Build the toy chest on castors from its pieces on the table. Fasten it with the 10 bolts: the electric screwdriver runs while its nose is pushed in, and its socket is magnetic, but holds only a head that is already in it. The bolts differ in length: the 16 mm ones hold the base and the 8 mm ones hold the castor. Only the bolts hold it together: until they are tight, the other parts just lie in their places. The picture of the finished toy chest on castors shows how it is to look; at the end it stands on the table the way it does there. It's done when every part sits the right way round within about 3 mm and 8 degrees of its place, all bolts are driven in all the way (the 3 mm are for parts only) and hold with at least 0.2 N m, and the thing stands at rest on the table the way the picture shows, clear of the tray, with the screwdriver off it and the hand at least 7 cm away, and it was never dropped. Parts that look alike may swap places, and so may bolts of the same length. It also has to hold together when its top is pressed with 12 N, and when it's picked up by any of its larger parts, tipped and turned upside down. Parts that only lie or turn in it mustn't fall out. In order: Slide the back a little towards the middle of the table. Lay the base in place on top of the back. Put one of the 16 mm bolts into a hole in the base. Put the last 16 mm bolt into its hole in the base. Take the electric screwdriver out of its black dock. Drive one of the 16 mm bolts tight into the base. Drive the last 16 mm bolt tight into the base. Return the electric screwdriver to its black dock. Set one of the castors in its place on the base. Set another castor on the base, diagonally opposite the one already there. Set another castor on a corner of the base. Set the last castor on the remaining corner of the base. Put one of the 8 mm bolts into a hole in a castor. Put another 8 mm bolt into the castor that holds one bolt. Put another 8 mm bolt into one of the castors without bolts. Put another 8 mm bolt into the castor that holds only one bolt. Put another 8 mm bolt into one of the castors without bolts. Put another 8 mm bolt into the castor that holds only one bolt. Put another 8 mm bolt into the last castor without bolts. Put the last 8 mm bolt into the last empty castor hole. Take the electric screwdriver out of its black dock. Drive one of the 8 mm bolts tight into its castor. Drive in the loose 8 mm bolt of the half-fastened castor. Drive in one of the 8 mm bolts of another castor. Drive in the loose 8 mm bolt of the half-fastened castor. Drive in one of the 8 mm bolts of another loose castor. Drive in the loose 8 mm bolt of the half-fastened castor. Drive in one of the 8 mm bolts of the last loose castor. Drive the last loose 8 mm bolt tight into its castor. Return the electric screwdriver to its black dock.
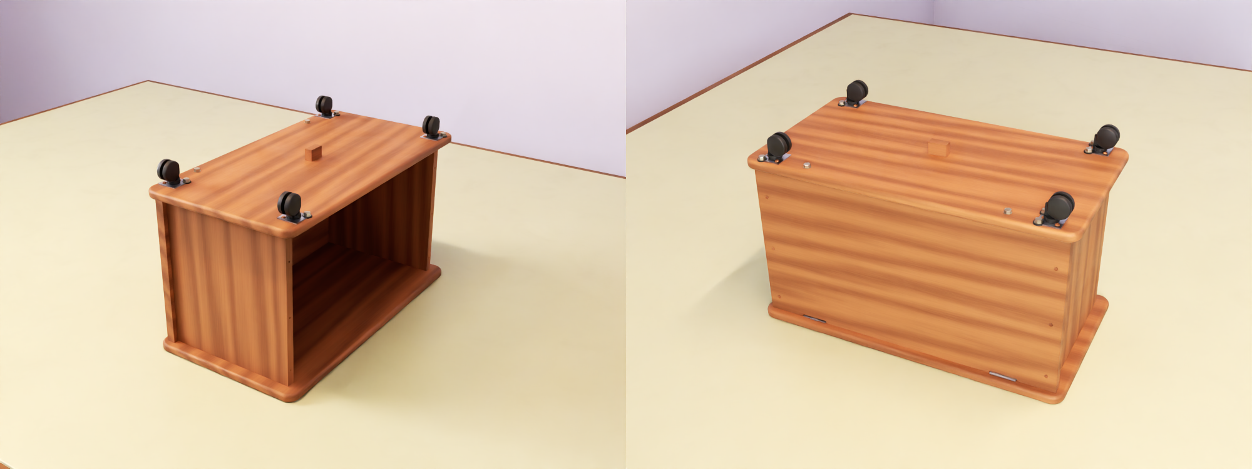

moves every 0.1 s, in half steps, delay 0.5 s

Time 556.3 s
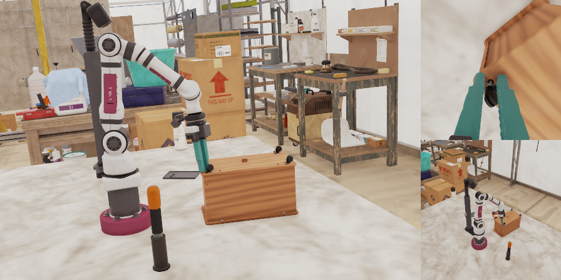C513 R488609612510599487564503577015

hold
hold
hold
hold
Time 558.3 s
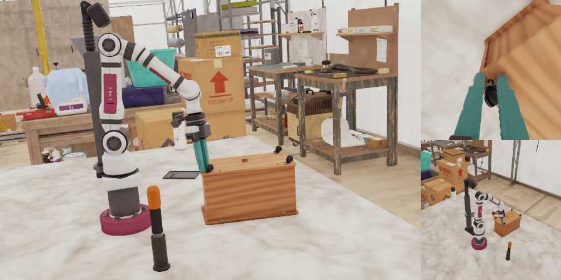C513 R488609612510599487564503577015

R500496500
R498490501
R498482501
R501476504
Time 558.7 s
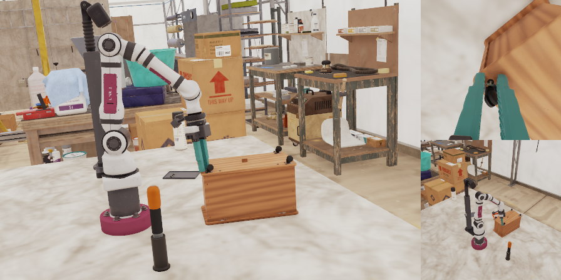C513 R488609612510599487564503577015

R500468507498498501500
R504464517498490501500
R515466529497482502504
R524474546496472505500
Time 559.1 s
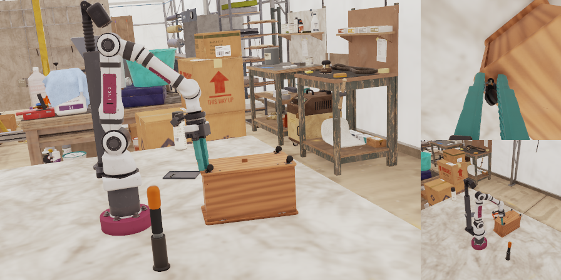C513 R487607612510599487564504577015

R532482563497462507500
R538490578497452507500
R539498590496444508500
R535504599496440508500
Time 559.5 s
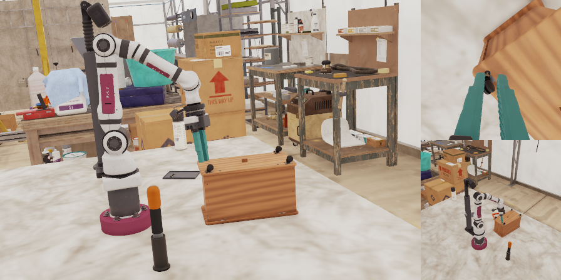C513 R488601614510599487560505580015

R529506604497440509500
R522508608497444509500
R516512610498444508504
R507516611498446508500
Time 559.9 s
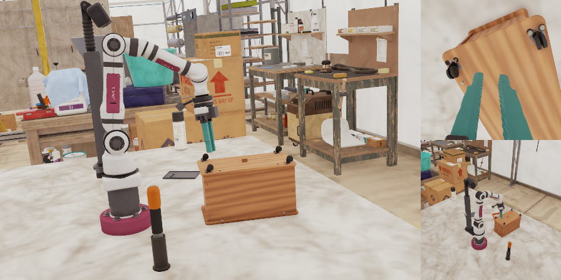C513 R495597628509598485535511593019

R501518608498448508500
R492522607498448508500
R485524607500450507500
R479528605500452507500
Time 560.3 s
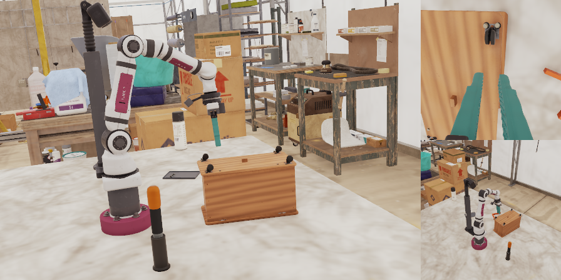C513 R500598650508598484494516598019

R474530604500452507500
R468534603498452508500
R463536602498454508503
R457538597500456507500
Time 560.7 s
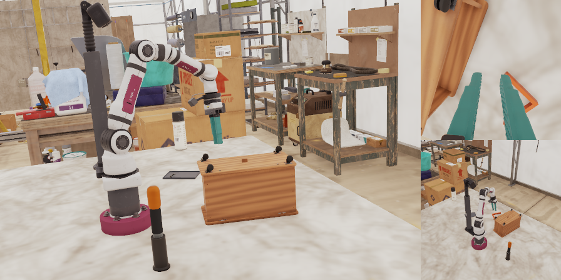C513 R500602672508598484457518589023

R450540594501458509500
R445542590501458509496
R443546587500460507500
R439548582500460507500
